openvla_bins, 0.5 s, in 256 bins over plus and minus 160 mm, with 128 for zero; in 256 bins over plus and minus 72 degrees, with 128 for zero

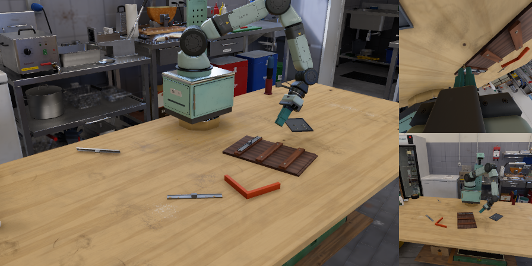R 334 -45 1559, -51 86 -4, 28 12 -95, 5. Camera 647, 0 -92 -40

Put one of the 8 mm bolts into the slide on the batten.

71 142 89 121 105 176 13
